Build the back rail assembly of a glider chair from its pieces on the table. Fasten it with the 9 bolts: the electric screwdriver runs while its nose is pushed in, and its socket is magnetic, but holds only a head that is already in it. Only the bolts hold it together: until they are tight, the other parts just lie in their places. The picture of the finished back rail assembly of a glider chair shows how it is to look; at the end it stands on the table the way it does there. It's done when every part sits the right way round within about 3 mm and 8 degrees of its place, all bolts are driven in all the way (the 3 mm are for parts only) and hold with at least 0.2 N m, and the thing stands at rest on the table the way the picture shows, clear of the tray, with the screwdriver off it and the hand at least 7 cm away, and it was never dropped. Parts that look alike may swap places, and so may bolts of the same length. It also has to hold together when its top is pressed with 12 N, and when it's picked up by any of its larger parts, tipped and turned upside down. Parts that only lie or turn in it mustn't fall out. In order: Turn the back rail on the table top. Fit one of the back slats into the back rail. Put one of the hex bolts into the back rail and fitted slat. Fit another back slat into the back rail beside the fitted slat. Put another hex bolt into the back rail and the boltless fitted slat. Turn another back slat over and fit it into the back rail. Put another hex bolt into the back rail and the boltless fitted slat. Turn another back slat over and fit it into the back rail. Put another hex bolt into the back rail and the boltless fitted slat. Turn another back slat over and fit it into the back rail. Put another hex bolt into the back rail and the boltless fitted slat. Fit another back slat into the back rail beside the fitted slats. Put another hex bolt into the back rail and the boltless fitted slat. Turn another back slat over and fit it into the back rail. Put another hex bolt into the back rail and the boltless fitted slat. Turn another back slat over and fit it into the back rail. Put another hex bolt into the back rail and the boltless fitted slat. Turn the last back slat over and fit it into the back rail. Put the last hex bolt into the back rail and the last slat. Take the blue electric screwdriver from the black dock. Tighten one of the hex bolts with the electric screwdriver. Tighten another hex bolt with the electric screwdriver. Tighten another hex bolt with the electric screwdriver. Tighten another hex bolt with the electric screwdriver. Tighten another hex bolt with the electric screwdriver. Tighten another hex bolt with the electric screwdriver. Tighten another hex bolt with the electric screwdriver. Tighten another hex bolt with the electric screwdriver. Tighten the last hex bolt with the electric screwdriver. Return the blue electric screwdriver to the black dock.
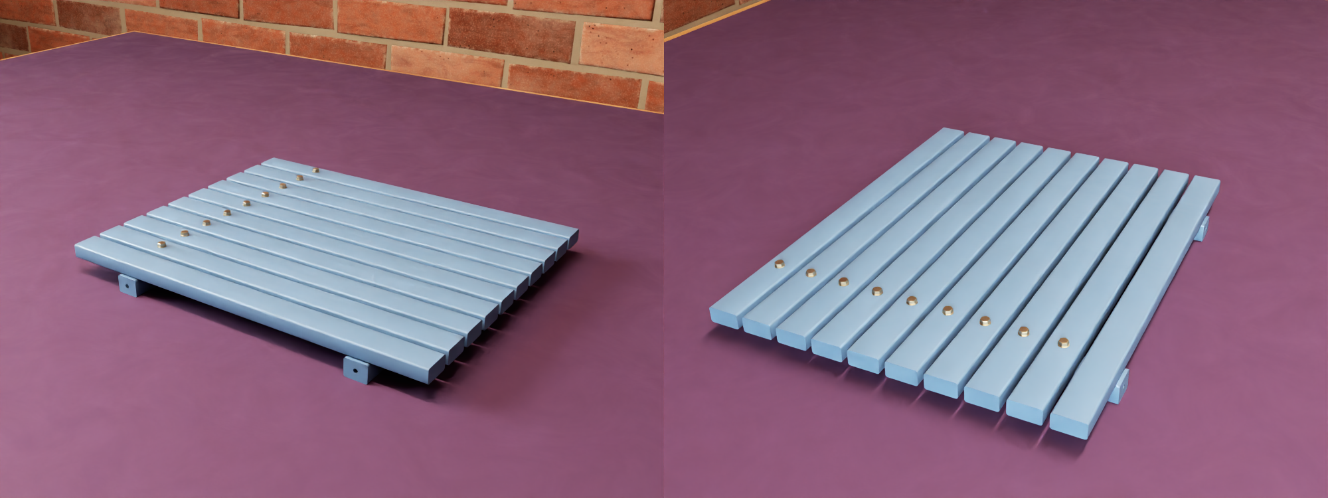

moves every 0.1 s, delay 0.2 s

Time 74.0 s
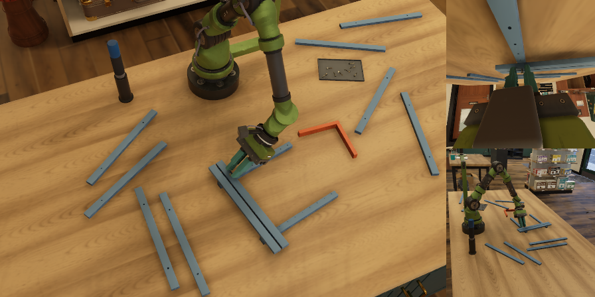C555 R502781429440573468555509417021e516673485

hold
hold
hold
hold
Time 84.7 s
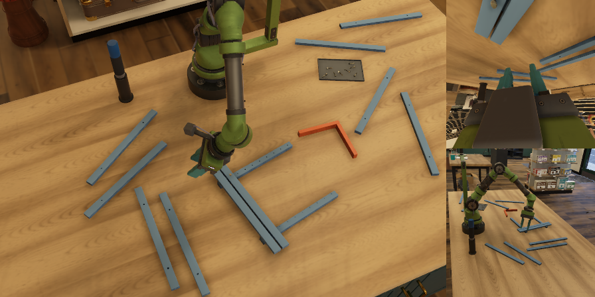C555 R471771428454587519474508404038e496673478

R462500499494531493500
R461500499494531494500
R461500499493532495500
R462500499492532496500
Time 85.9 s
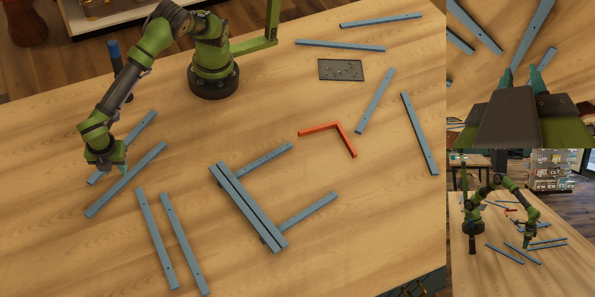C555 R419771426504599510401502517038e465682472

R473511499494523504500
R481515500496516503500
R489515500498509502500
R495512500499504501500
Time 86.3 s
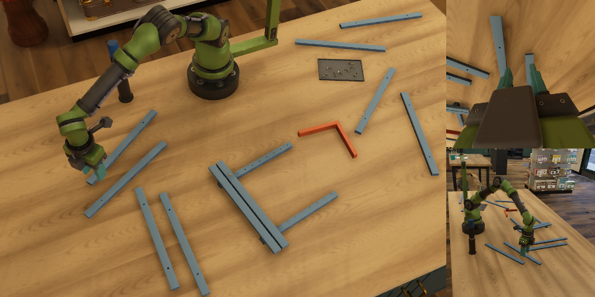C555 R406776425501600501413500550038e460686470

R498507500
hold
R500501500
hold
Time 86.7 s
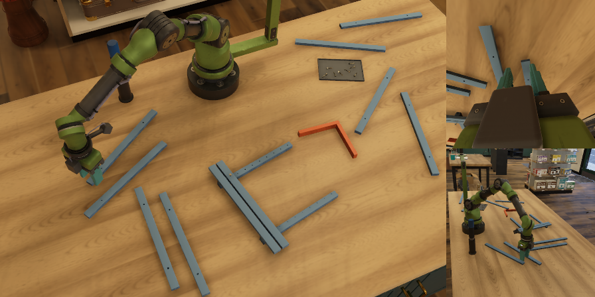C555 R405780425500600500415500553038e459687470

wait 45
R500497500
R501493500500501500500
R501489499500505500500
R500487498500510500500
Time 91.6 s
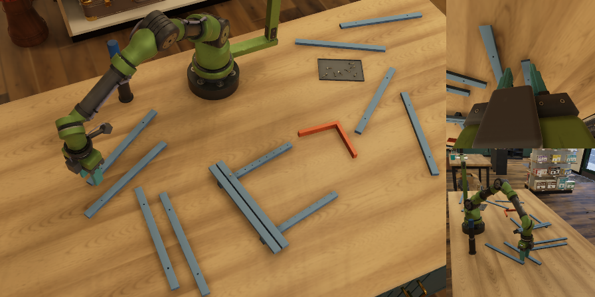C555 R405779425500600500415500553038e459687470

R501488496500518500500
R502490494500525500500
R502493494500530500500
R503495493500533500500
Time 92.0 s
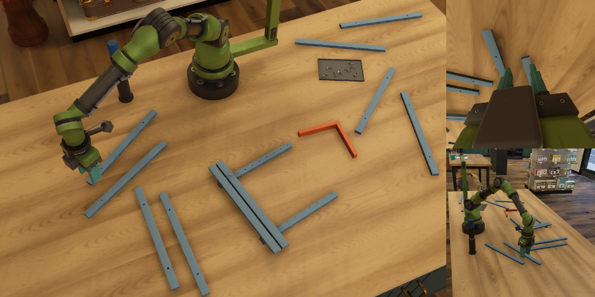C555 R406774424500600500429500570038e462686469

R503496492500534500500
R503497492500534500500
R503498493500534500500
R503498493500535500500
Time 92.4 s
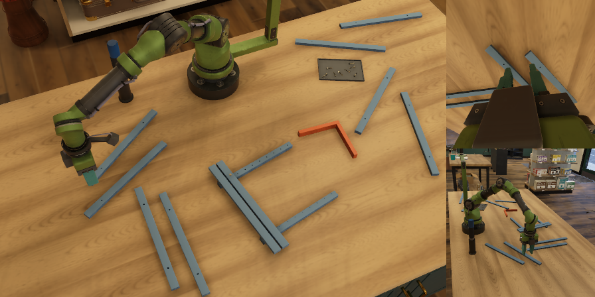C555 R407772421500600500472500596038e465688466

R503499493500535500500
R503499494500534500500
R503500493500534500500
R503500493500534500500e508511490
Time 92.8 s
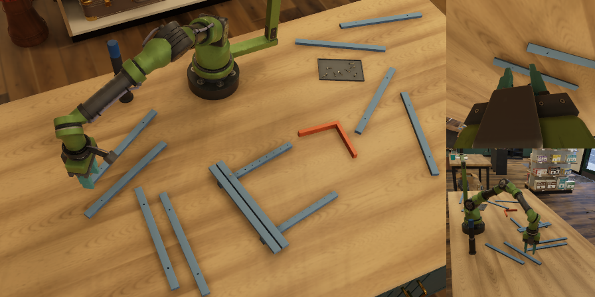C555 R408771418500600500525500597038e468692462

R502500493500534500500
R502500493500534500500
R503501494500534500500
R504501493500534500500
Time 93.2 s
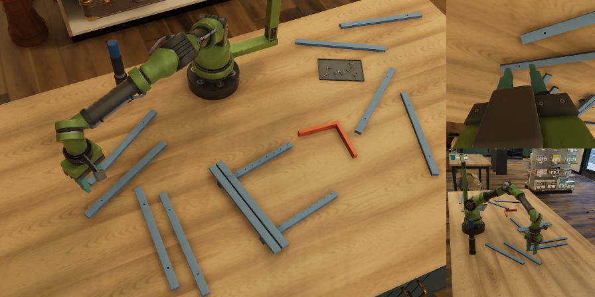C555 R409771415500600500570500571038e471696458

R503501493500534501500
R503502493500534501500
R503502493499534500500
R503502493499535500500
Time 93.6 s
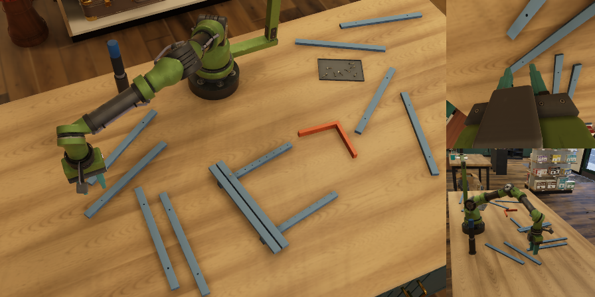C555 R411771412500600500597500526038e474701455

R503503493500534500500
R503504493500534500500
R503506494500531500500
R502509495500527500500
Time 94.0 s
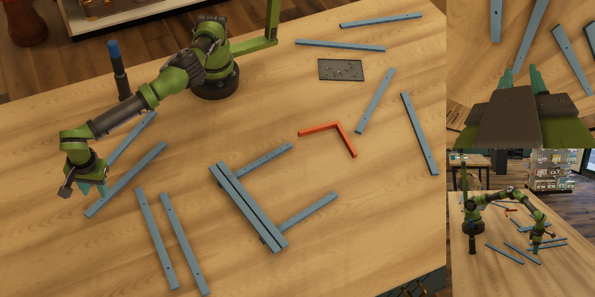C555 R412772409500600500596500473038e475706453

R501511496500520500500
R501513497500513500500
R500512498500507500500
R499509500
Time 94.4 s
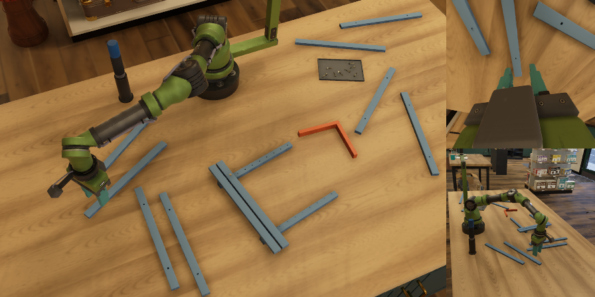C555 R413777407500600500580500440038e476711451

R499505500
R500502500
hold
hold
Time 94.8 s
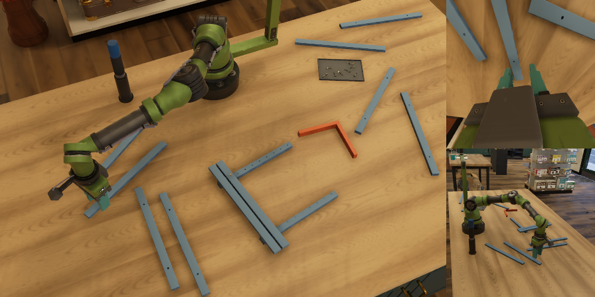C555 R413780406500600500578500437038e476712451

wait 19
R502502505
R505504510e512498499
R509505517
R511506523
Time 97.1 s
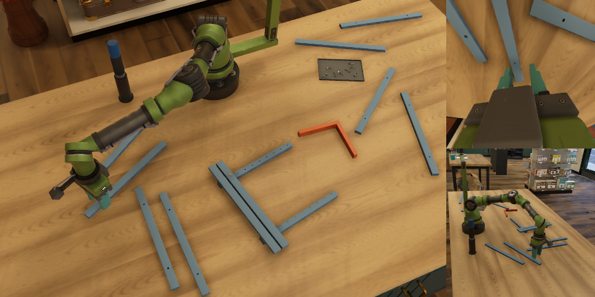C555 R414781408500600500578500437038e478712450

R510508523
R508511518
R506510511
R503508504
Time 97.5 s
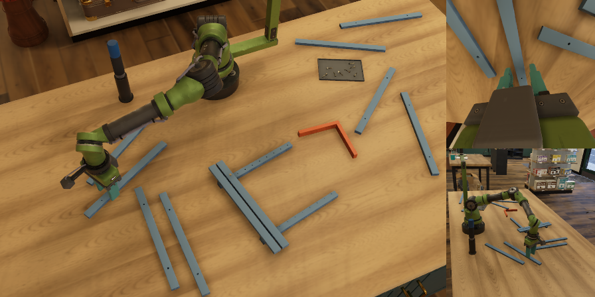C555 R418785418500600500578500437038e486708451

R500506501
R500502500
hold
R500500500500500500497
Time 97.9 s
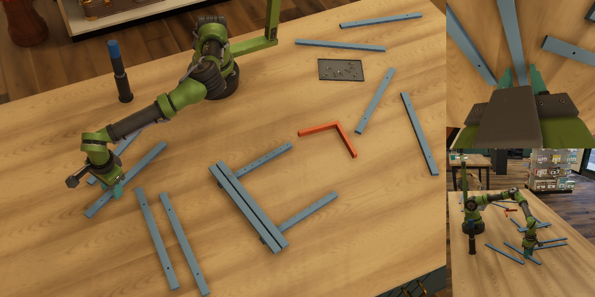C555 R419787419500600500578500437038e487709451

R500500500
hold
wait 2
R500500500500500500497
hold
